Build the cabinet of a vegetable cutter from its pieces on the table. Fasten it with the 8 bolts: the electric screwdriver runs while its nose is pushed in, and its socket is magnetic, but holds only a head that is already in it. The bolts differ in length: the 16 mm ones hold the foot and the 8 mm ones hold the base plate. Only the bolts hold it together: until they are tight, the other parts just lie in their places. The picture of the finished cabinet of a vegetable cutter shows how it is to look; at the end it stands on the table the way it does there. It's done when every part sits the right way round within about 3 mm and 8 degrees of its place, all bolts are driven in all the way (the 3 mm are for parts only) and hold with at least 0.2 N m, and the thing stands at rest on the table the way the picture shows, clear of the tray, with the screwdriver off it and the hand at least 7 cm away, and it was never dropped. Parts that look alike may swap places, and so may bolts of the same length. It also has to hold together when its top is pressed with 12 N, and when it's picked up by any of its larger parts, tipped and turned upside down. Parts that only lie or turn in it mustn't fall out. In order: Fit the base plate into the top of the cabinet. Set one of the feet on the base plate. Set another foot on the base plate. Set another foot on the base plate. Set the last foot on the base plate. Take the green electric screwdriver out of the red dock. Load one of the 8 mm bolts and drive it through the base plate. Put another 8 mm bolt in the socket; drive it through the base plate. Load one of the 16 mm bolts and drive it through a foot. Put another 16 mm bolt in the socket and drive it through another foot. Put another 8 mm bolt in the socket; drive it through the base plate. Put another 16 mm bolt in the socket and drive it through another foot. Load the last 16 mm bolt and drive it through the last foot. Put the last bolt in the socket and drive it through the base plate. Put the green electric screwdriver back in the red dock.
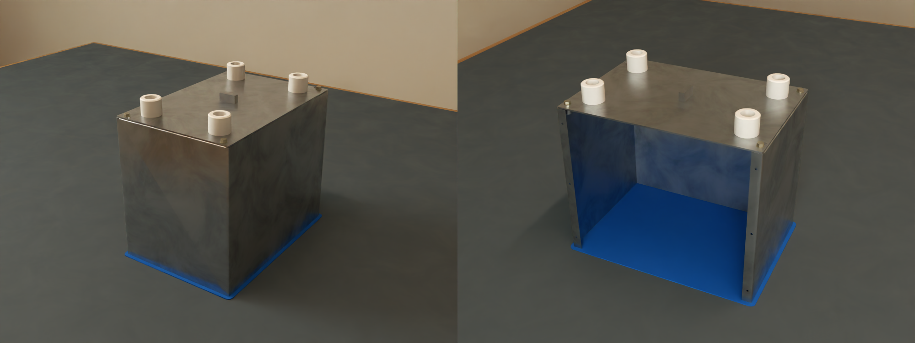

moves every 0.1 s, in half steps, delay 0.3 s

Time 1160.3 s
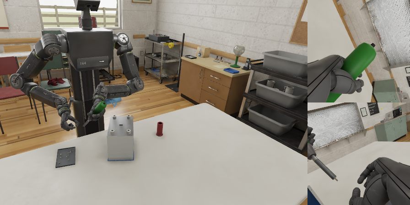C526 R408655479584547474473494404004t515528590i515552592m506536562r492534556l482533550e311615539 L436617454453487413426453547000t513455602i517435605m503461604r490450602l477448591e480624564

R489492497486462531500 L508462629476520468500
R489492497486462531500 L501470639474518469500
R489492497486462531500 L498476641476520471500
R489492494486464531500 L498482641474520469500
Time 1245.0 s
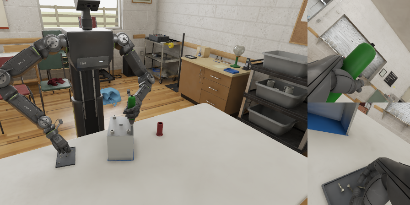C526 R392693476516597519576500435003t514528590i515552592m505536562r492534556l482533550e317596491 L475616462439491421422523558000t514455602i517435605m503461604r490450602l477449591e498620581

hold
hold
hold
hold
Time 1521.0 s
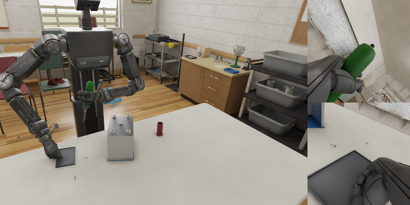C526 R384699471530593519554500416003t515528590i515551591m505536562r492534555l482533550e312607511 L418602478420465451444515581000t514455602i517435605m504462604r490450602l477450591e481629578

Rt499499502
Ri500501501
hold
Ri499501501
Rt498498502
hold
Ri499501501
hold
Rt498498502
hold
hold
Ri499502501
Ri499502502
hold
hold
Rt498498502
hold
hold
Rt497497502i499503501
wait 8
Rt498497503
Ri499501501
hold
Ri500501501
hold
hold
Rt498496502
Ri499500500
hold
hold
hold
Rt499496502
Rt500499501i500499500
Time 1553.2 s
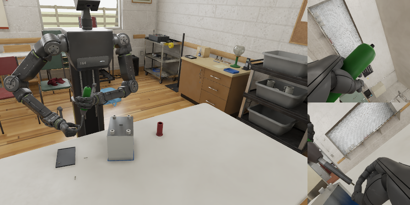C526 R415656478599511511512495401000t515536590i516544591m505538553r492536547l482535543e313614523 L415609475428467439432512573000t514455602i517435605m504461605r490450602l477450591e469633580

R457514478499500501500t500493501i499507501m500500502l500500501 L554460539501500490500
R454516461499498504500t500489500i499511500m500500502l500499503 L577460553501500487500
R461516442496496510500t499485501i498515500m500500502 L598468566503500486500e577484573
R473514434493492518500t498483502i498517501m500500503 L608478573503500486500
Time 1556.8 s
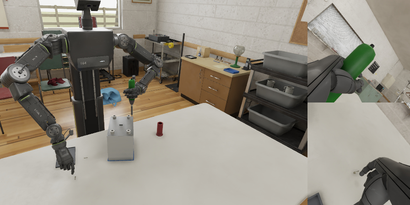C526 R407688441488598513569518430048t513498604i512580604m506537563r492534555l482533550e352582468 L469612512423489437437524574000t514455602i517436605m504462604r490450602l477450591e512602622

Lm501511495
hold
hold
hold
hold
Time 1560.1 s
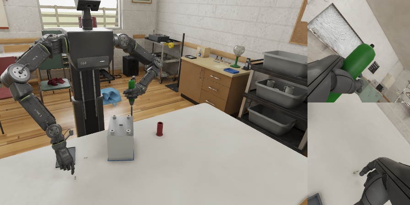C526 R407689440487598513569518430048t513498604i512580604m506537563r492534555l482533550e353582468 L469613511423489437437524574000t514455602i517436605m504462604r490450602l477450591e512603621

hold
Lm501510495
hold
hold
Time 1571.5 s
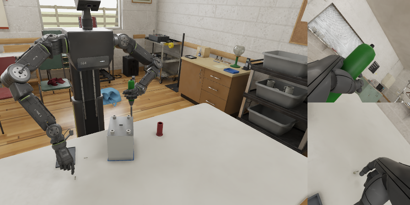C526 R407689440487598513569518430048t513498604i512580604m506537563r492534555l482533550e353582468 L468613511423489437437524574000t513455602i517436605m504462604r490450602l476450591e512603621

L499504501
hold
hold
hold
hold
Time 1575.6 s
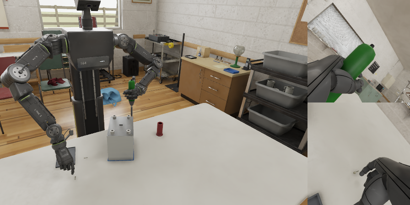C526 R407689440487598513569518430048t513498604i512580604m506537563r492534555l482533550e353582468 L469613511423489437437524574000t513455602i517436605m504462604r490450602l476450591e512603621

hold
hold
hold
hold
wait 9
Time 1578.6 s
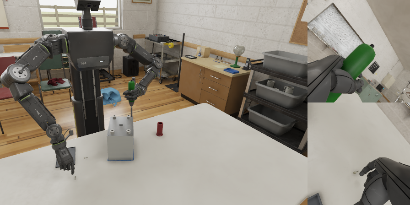C526 R407689440487598513569518430048t513498604i512580604m506537563r492534555l482533550e353582468 L469614511423489437437524574000t514455602i517436605m504462604r490450602l476450591e512604620

hold
hold
hold
L500504503
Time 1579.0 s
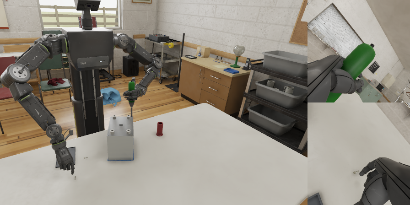C526 R407689441487598513569518430048t513498604i512580604m506537563r492534555l482533550e353582468 L469615511423489437437524574000t514455602i517436605m504462604r490450602l477450591e512604620

hold
hold
L500504503
hold
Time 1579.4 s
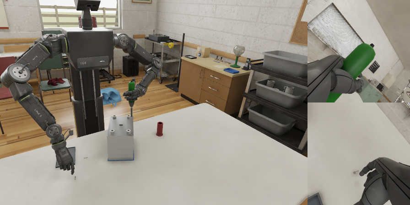C526 R407689441487598513569518430048t513498604i512580604m506537563r492534555l482533550e353582468 L469616511423490437437524574000t514455602i517436605m504462604r490450602l477450591e512604620

hold
L499504501
L499506501
hold
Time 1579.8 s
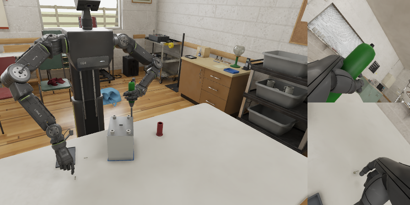C526 R407689441487598513569518430048t513498604i512580604m506537563r492534555l482533550e353582468 L469616511423490437437524574000t514455602i517436605m504462604r490450602l477450591e512604620

hold
L500504503
hold
hold
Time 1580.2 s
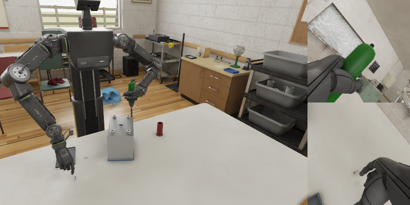C526 R407689441487598513569518430048t513498604i512580604m506537563r492534555l482533550e353582468 L469616511423490437437524574000t514455602i517436605m504462604r490450602l477450591e511604620

L500504503
L500506503
hold
hold
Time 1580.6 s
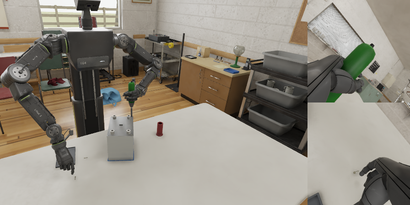C526 R407689441487598513569518430048t513498604i512580604m506537563r492534555l482533550e353582468 L469616511423490437437524574000t514455602i517436605m504462604r490450602l477450591e511604620

hold
hold
hold
hold
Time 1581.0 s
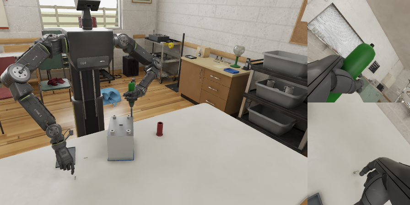C526 R407689441487598513569518430048t513498604i512580604m506537563r492534555l482533550e353582468 L469617511423490437437524574000t514455602i517436605m504462604r490450602l477450591e511604620

hold
hold
Lt499474485
hold
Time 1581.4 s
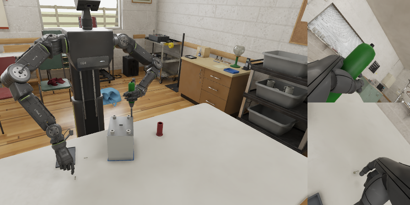C526 R407689441487598513569518430048t513498604i512580604m506537563r492534555l482533550e353582468 L469617511423490437437524574000t514455602i517436605m504462604r490450602l477450591e511604620

hold
hold
hold
hold
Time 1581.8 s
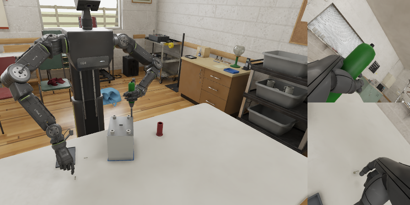C526 R407689441487598513569518430048t513498604i512580604m506537563r492534555l482533550e353582468 L469617511423490437437524574000t514455602i517436605m504462604r490450602l477450591e511604620

hold
hold
hold
hold
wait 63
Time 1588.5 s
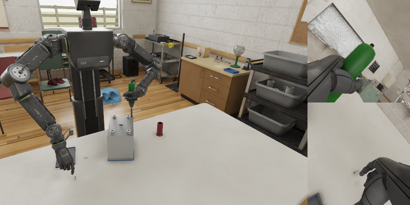C526 R407689441487598513569518430048t513498604i512580604m506537563r492534555l482533550e353582468 L469617511423490437437524574000t514455602i517436605m504462604r490450602l477450591e511604620

hold
hold
hold
hold
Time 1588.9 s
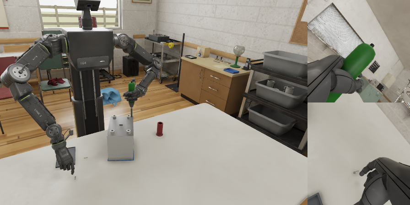C526 R407689441487598513569518430048t513498604i512580604m506537563r492534555l482533550e353582468 L469617511423490437437524574000t514455602i517436605m504462604r490450602l477450591e511604620

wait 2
R499504501 L500502503
R499510501e499516504 L500498503
R497520503 L499492501
R497524503 L499484501
R497524503 L499472501
R500516503 L500458503
R506510506 L497444503e510480504
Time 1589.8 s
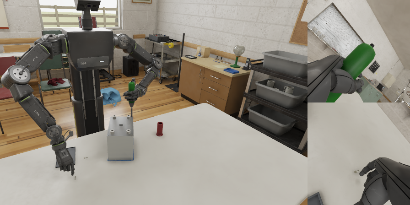C526 R407691441487598513569518430048t513498604i512580604m506537563r492534555l482533550e353584468 L469616511423490437437524574000t514455602i517436605m504462604r490450602l477450591e512604620

R510504507 L497440503
R514500508 L496450501
R516500507 L497464503
R517500506
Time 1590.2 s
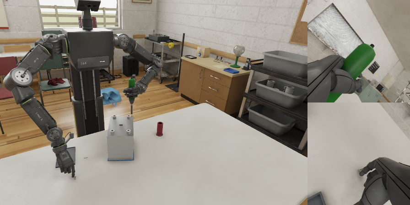C526 R407694441487598513569518430048t513498604i512580604m506537563r492534555l482533550e353587469 L469611511423489437437524574000t514455602i517436605m504462604r490450602l476450591e512602621

R517500503
R517498503
R516498501
R514498500 L499498501
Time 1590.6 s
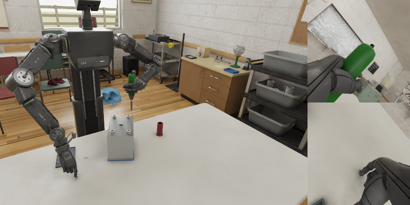C526 R410694442487598513569518430048t513498604i512580604m506537563r492534555l482533550e355587469 L469604511423489437437524574000t514455602i517436605m504462604r490450602l476450591e513600622

R513496498
R510490498
R504484499
R500474500
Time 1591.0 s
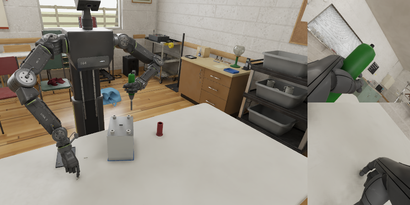C526 R413694441487598513569518430048t513498604i512580604m506537563r492534555l482533550e358588469 L469604511423489437437524574000t514455602i517436605m504462604r490450602l476450591e513600622

R499466501
R497466503
R499472501
hold
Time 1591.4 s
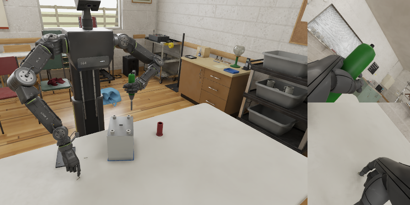C526 R414692441487598513569518430048t513498604i512580604m506537563r492534555l482533550e358586468 L469604511423489437437524574000t514455602i517436605m504462604r490450602l476450591e513600622

hold
R499496501
hold
hold
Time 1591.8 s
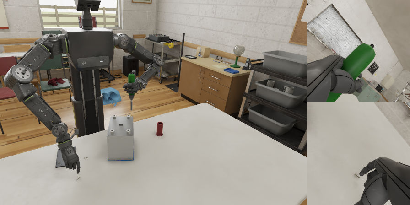C526 R414687441487598513569518430048t513498604i512580604m506537563r492534555l482533550e356583467 L469604511423489437437524574000t514455602i517436605m504462604r490450602l476450591e513600622

hold
hold
hold
hold
Lt500475486
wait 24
Lt499474485
hold
hold
hold
hold
hold
hold
hold
hold
hold
hold
hold
hold
hold
hold
hold
hold
hold
hold
hold
hold
hold
hold
hold
Lm501510496
hold
Lm501510495
Lt500475486m501512494
hold
Lm501511495
hold
Lm501511494
hold
hold
Lm502511494
hold
Lm502511494
Lm502512494
hold
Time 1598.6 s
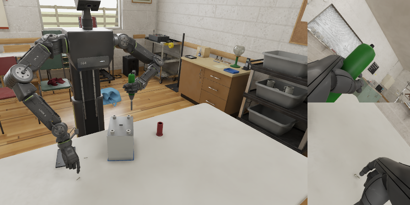C526 R414687441487598513569518430048t513498604i512580604m506537563r492534555l482533550e356583467 L469604511423489437437524574000t513455602i517436605m503462604r490450602l476450591e513600622

Lm502511494
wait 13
R499496501
R500494497500500497500t500501498i501498497
R504494487501500487500t500506494i501491490
R510500476503500477500t500512487i501488488 Lm502510495
R517516460505500469500t500511489i500489491
R521530450507500462500t500510492i500490496
R519538455505498463500t501509497i501491499 Lm502511494
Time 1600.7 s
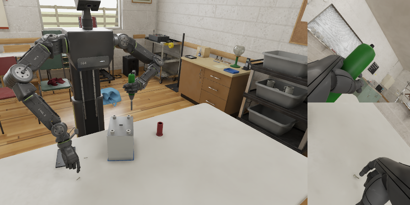C526 R414686441488598513569518430046t513499603i513578603m506537563r492534555l482533550e356582467 L469604511423489437437524574000t513455602i517436605m503462604r490450602l476450591e513600622

R515536465503498469500t502512499i502488500
R508526480501500479500t501511500i501489500
R504516490t501507500i501495500 Lm501510495
R501506499i500496500
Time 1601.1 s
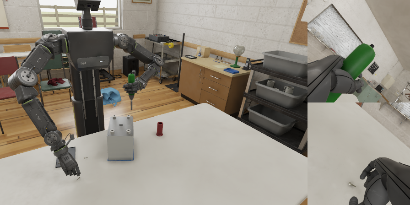C526 R418690433508598517572506431023t513514591i514562592m506537563r492534555l482533550e361587468 L469604511423489437437524574000t513455602i517436605m503462604r490450602l476450591e513600622

Rt500502500i500499500
Rt499500498i501492497m500500499r500500499l501500499 Lm501509495
Rt501509495i503486492m500500497r500500498l501500498 Lm501509496
Rt502516491i504482488r500500497
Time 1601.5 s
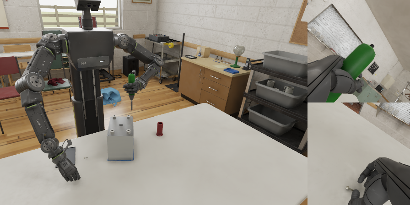C526 R420694430517597518572500431008t515524591i515553592m506537563r492534555l482533550e365592471 L469604511423489437437524574000t514455602i517436605m504462604r490450602l476450591e513600622

Rt502513494i502490494m500500497l501500498 Lm502514492
Rt500497503i498511505m500500502r500500502l500500501
Ri498510505m500500502r500500502 Lm502512493
Lm501510495
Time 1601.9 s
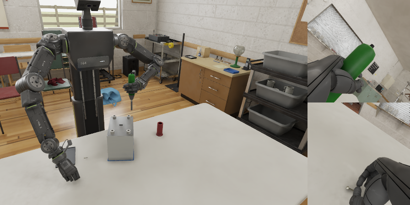C526 R420694430517597517572500431000t515531587i517541586m506537560r492534553l482533549e365592471 L469604511423489437437524574000t513455602i517435605m502462605r490450602l476450591e513600622

Rt499497502m500500501r500500501l500500501
hold
Lm501510495
hold
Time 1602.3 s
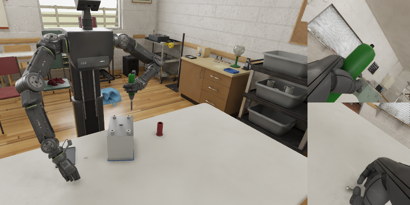C526 R420694430517597517572500431002t515529590i515550591m506537561r492534555l482533549e365592471 L469604511423489437437524574000t513455602i517436605m504462604r490450602l476450591e513600622

hold
Lm501511494
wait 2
Lm501509495
Lm501509496
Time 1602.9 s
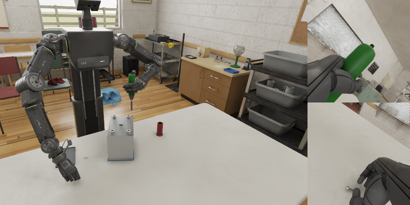C526 R420694430517597517572500431004t514527591i515551591m506536562r492534555l482533550e365592471 L469604511423489437437524574000t513455602i517436605m504462604r490450602l476450591e513600622

hold
Lm502514492
Lm503515491
Lm502512493
Lm501510495
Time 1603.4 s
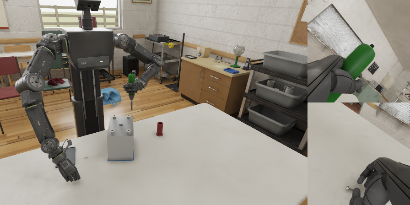C526 R420694430517597517572500431004t514527591i515551591m506536562r492534555l482533550e365592471 L469604511423489437437524574000t513455602i517436605m503462604r490450602l476450591e513600622

hold
Lt500474485m501509496
hold
hold
Lt500475486m501511495
Lm501511494
hold
Lm501511494
Lm501510495
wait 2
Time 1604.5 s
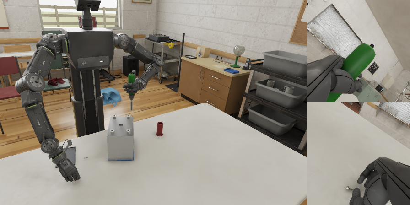C526 R420694430517597517572500431004t514527591i515551591m506536562r492534555l482533550e365592471 L469604511423489437437524574000t514455602i517436605m504462604r490450602l476450591e513600622

Lm502512493
hold
Lm502512494
Lm502511495
Lm501510495
Lm502511494
hold
Lm501510495
Lm502511494
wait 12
R499500504
R499506504
R500514506500502500500
R501522507
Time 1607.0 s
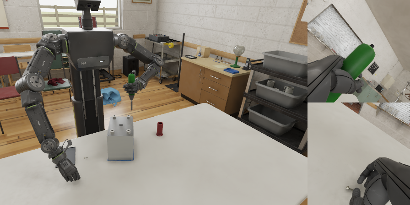C526 R420694430517597517572500431004t514527591i515551591m506536562r492534555l482533550e365592471 L469604511423489437437524574000t513455602i517436605m503462604r490450602l476450591e513600622

R503524508
R501522507499502499500
R501516504
R500512503
